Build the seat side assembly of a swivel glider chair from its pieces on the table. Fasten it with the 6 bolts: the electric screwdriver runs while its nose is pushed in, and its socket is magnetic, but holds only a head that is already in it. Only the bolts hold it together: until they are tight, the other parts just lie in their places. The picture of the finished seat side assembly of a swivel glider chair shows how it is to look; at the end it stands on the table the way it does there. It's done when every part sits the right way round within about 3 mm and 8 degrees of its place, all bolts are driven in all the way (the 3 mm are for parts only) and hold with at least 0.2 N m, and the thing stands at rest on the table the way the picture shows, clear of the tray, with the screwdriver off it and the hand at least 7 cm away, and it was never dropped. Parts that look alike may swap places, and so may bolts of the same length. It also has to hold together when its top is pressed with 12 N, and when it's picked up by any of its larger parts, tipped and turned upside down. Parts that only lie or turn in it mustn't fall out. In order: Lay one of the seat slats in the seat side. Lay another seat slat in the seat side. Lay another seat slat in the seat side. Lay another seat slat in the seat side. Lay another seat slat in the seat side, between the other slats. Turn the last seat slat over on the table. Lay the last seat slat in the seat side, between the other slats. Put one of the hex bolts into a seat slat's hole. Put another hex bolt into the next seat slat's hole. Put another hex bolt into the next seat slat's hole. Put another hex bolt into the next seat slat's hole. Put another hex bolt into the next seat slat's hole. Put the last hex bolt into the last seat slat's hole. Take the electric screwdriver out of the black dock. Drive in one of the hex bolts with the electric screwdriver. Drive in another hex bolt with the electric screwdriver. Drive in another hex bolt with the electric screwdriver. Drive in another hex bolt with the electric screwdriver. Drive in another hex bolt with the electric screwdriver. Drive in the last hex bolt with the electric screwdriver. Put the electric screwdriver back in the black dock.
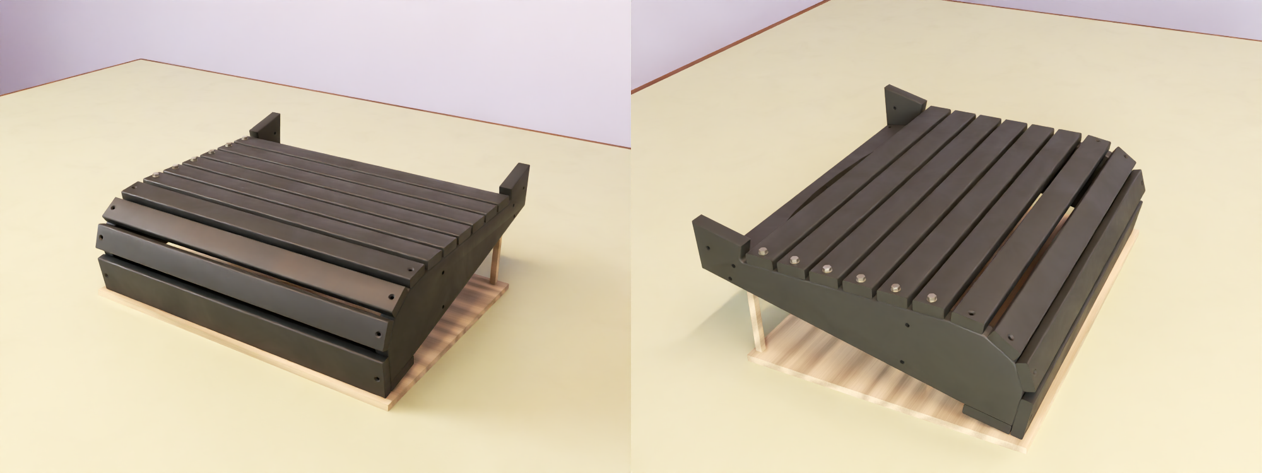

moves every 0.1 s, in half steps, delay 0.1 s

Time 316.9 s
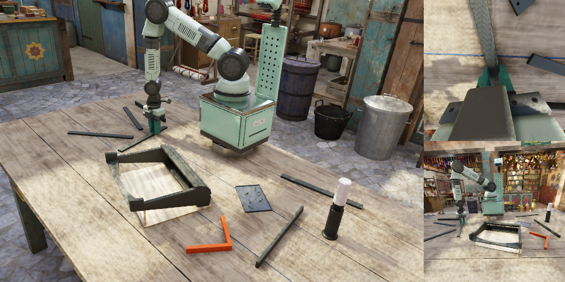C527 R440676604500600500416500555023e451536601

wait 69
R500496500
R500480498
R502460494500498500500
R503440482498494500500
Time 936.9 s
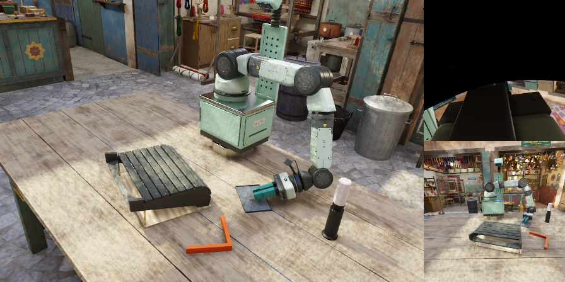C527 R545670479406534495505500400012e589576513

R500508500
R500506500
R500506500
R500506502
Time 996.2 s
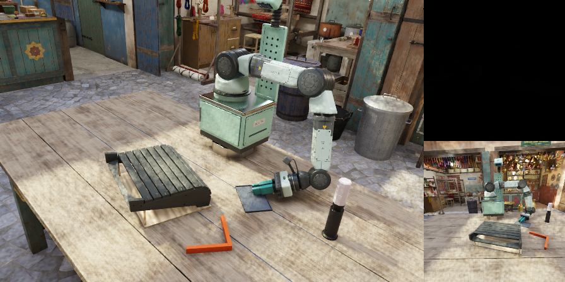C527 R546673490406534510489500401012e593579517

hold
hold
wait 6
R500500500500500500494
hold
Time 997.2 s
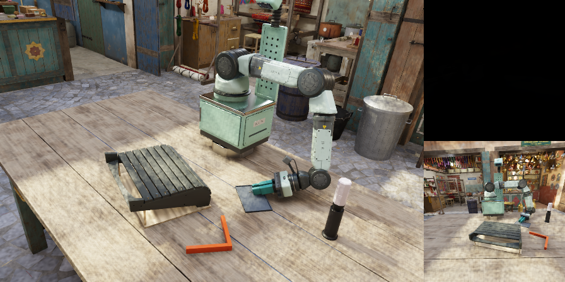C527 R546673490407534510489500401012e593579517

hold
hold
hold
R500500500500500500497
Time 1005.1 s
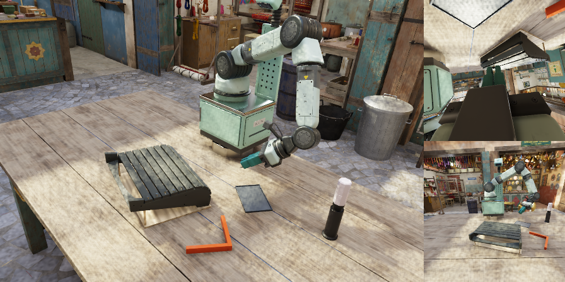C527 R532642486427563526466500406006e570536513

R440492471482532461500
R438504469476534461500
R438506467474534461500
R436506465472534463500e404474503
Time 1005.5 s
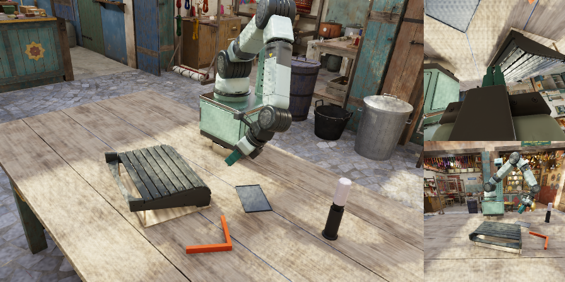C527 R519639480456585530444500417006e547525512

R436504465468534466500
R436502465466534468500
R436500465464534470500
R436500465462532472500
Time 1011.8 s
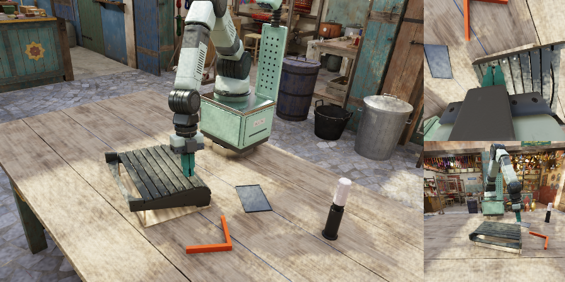C527 R489642464507598482409499460006e499519521

R500512500
R500512500
R500510502
R500510502
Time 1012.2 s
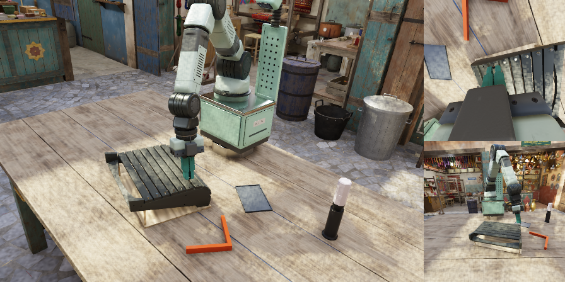C527 R489645464507598482409499460006e498521520

R500510502
R500510500
R500510500
R500508500
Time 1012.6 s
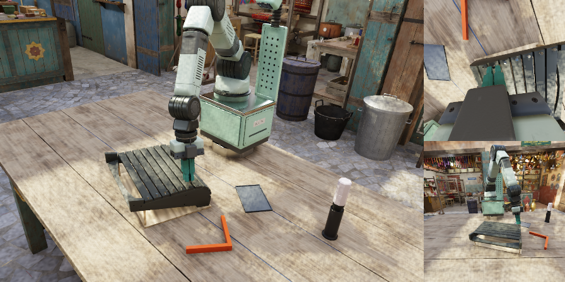C527 R489647464507598482409500459006e497522519

hold
R500502500
hold
hold
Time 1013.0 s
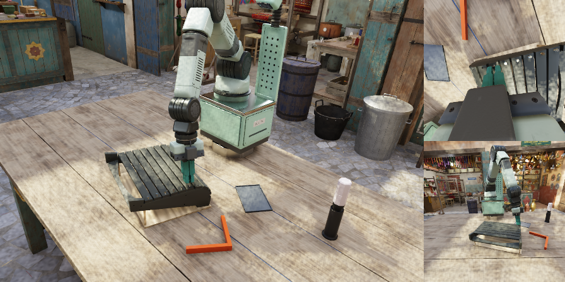C527 R489648464507598482409499460006e497523518

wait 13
R500502500
R498506500
hold
R500504500
hold
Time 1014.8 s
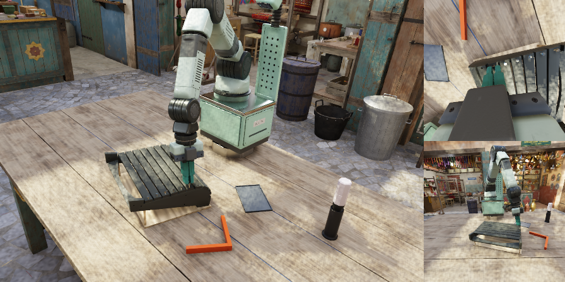C527 R489649464507598482409499459006e497523518

hold
hold
hold
R500502500
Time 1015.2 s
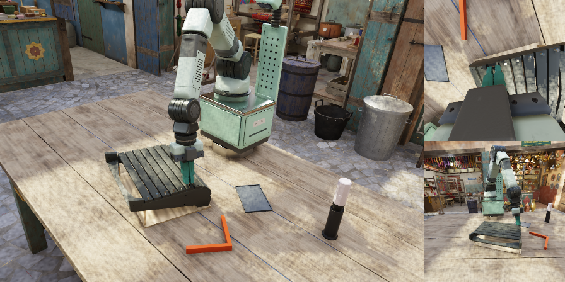C527 R489649464507598482409499459006e497523518

hold
R500504502
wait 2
R502502502
hold
R500504500
hold
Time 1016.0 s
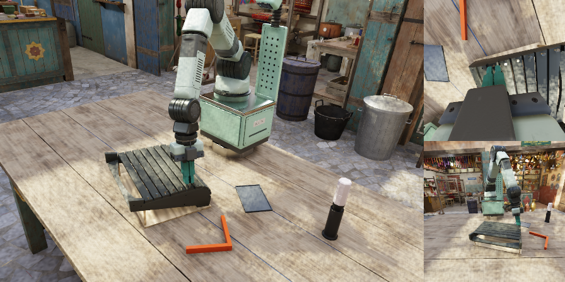C527 R489649464507598482409499459006e497523518

hold
R498502500
hold
R500502502
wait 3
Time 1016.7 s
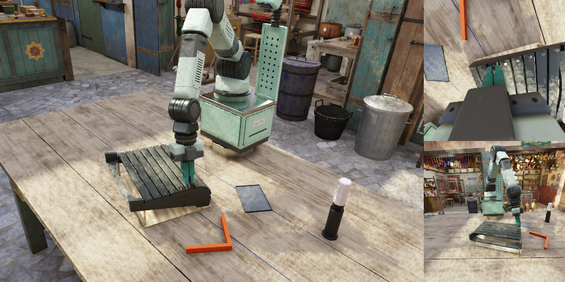C527 R489649464507598482409499459006e497523518

Re472506509
hold
hold
hold
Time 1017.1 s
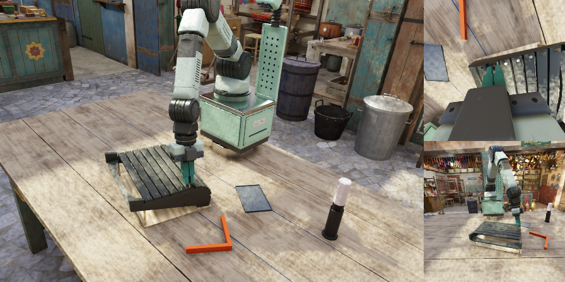C527 R489649464507598482409499459006e493524520

hold
R500502500
hold
R500502500
R500502498
hold
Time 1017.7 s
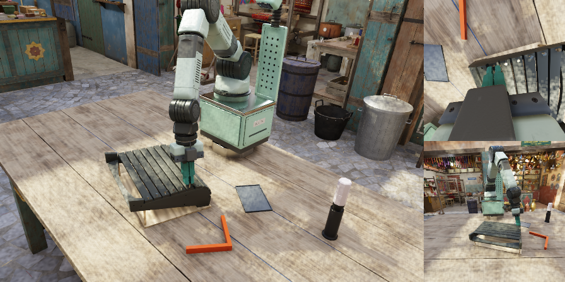C527 R489649464507598482409499459006e493524519

R500502500
R500502500
R500504500
hold
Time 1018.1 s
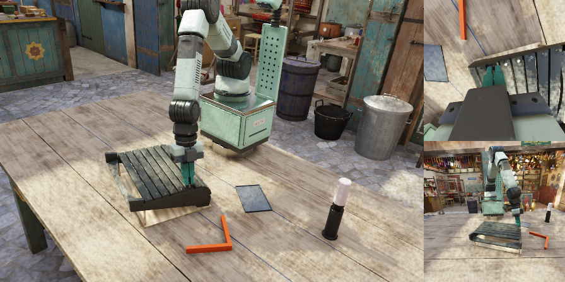C527 R489650464507598482409499459006e493524519

R500502500
R500502500
R500504500
hold
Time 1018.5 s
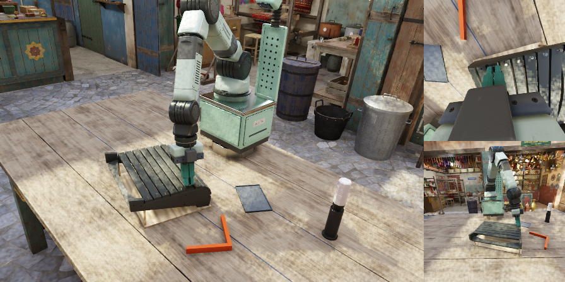C527 R489650464507598482409499459006e493525519

R500502500
R500502500
hold
R500502500
R500504500
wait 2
R500502500
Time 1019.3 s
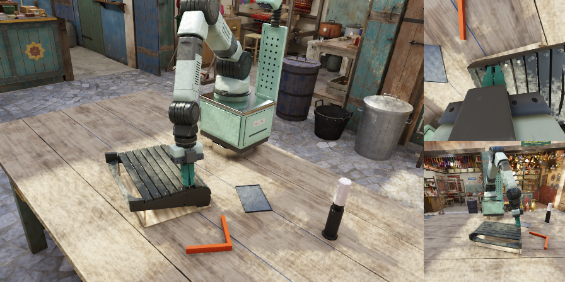C527 R489651464507598482409499459006e493525519

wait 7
R500502502
hold
R502502502
R504502500
R502502498
hold
R498502494
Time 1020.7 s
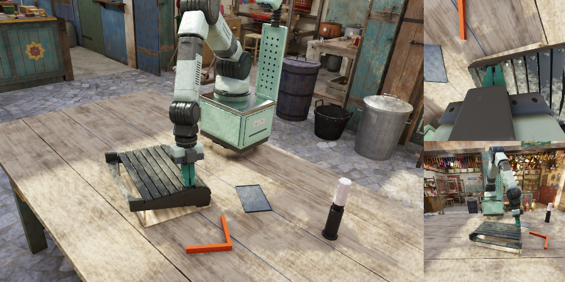C527 R489651464507598482409499460006e493525519

hold
R496502494
R498502496
R498500498498500500500
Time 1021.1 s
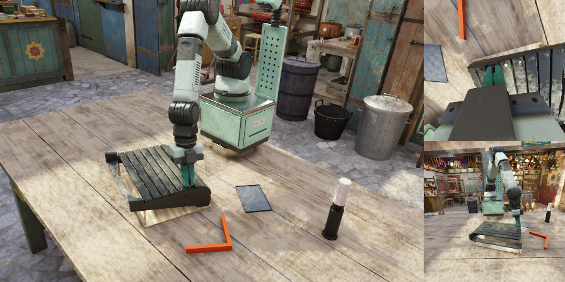C527 R489651464507598483409500459006e493525518

R500500502
R500502502498498500500
R500502502
hold
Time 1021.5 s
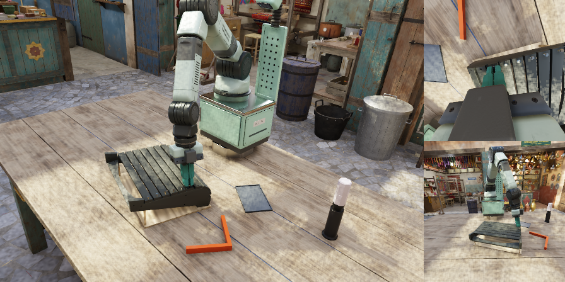C527 R488651464508598482409500459006e492525519

R500502500
R500504500
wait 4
R500502502
hold
hold
R498502500
R498502502502500498500
R498502504
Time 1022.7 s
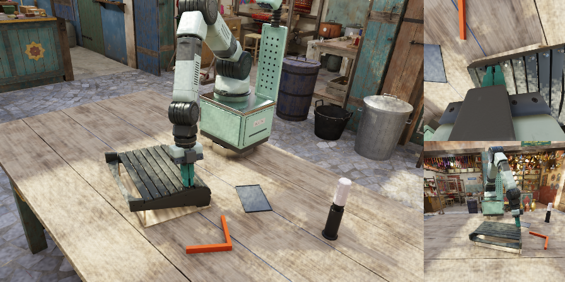C527 R488651464508598482409499459006e492525519

R496502506
hold
R498502506
R500504504502500502500
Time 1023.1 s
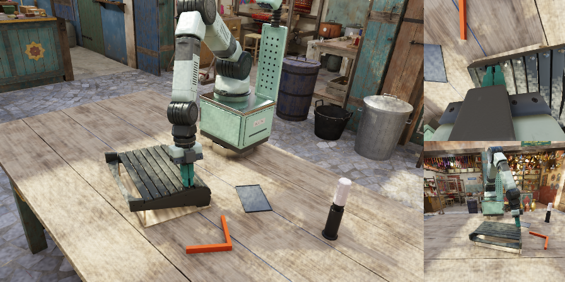C527 R488651464509598481409500458006e490525519

hold
R500502502
R502502500
hold
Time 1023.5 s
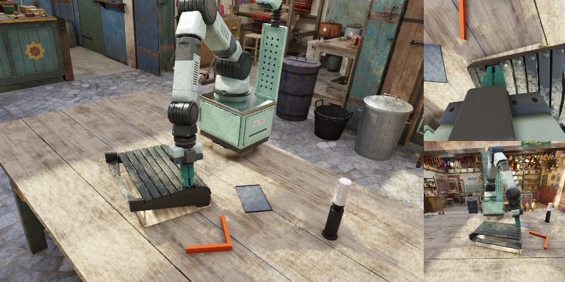C527 R488651464508598481409500458006e491525519

R502502498
hold
R500502498500502500500
R502502500
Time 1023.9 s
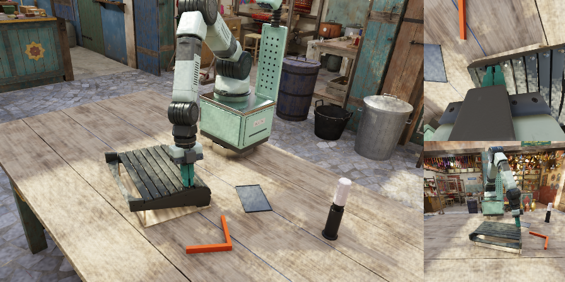C527 R488651464508598482409500458006e491525519

R504502500
hold
R506502500
R508502500
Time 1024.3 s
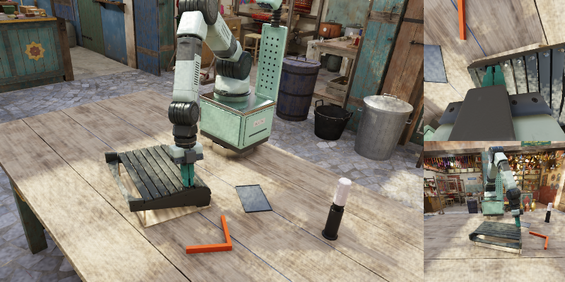C527 R489651464508598482409500459006e492525519

R508502500
R508502498
hold
R506500498
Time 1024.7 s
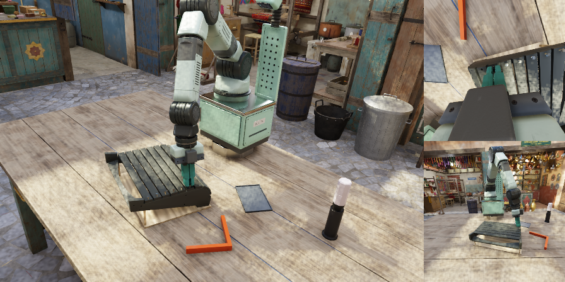C527 R489651464507598482409499460006e492525519

R504498498
R502494500
R500496498
R498500500500502500500
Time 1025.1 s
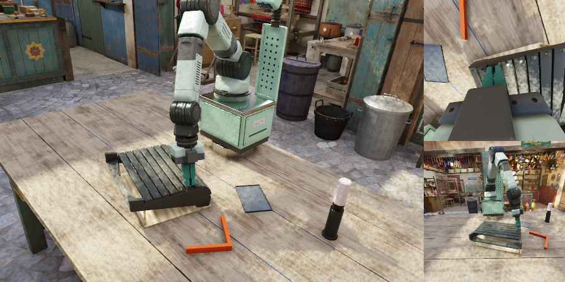C527 R489651464508598482409500459006e493525519

R498502500
R500502500
hold
R500502500
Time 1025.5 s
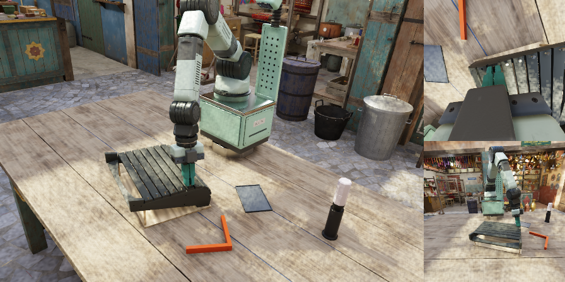C527 R489651464507598482408500460006e493525519

R500504500
hold
hold
R500504500
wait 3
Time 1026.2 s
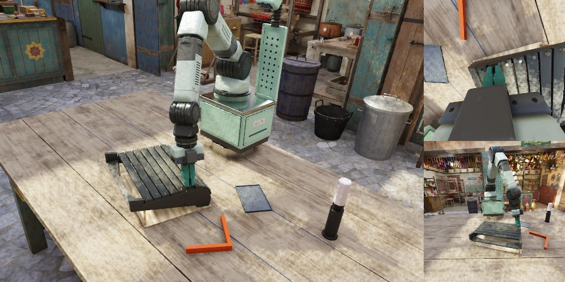C527 R489651464508598482408500460006e492525519

hold
hold
R500502502
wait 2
R502502500
hold
R500502498
R500502496
R502502494
